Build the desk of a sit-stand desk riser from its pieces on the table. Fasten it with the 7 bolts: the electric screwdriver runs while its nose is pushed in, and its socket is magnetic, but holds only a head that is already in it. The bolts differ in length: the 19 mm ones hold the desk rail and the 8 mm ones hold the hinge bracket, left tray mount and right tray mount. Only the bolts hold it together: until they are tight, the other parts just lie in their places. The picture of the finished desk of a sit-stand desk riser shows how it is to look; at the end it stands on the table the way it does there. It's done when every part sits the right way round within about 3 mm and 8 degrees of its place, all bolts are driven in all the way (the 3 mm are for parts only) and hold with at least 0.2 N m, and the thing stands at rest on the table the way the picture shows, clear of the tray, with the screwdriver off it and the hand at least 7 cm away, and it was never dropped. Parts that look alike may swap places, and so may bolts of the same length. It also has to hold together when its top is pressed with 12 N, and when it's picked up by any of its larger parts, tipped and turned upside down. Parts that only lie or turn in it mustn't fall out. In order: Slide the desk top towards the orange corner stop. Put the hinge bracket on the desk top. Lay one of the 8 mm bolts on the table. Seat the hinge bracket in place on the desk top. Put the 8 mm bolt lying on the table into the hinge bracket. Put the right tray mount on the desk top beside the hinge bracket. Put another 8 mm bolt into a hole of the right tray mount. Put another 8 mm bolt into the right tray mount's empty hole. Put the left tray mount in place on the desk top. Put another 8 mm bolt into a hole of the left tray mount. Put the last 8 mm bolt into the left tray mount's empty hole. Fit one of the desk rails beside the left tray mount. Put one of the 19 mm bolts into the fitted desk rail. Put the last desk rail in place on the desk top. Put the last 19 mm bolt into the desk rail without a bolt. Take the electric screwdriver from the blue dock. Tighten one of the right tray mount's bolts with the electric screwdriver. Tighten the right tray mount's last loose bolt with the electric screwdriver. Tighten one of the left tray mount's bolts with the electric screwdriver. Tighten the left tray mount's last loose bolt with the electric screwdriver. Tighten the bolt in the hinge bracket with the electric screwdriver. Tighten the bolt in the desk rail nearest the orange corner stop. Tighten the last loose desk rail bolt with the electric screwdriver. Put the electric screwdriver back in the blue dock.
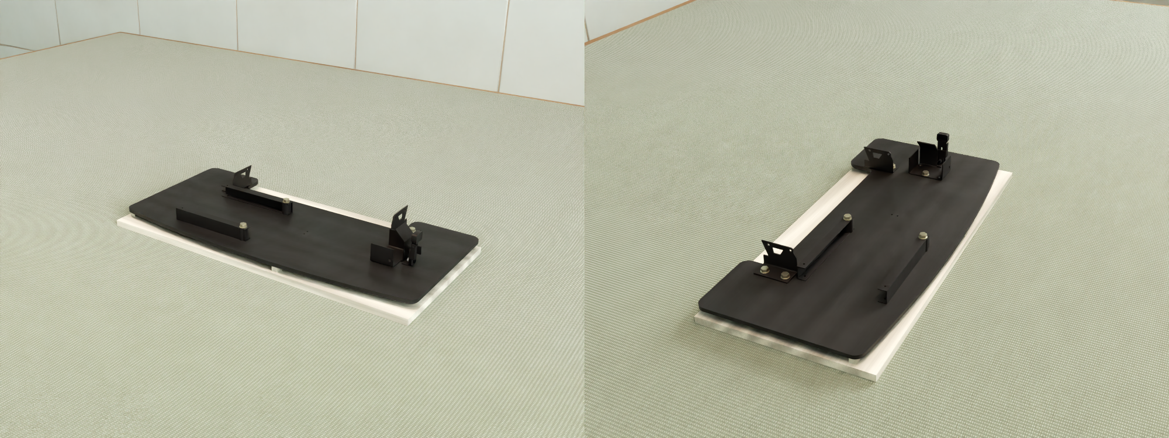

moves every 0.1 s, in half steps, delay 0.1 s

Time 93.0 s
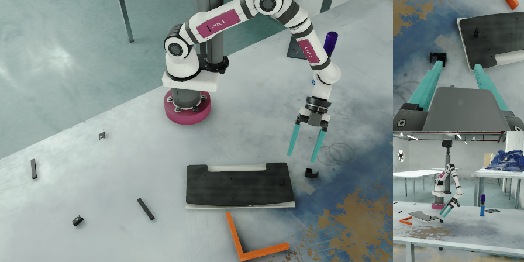C549 R569703390474575439405491529058

R529514493491490492500
hold
hold
hold
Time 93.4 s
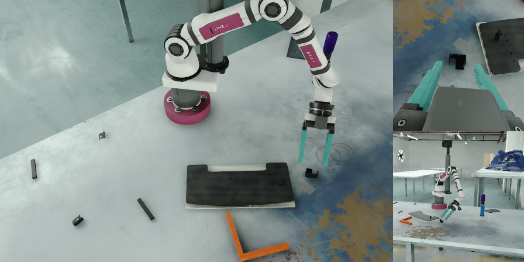C549 R575706388483571431403499523058

hold
hold
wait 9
R501500498
R500502496
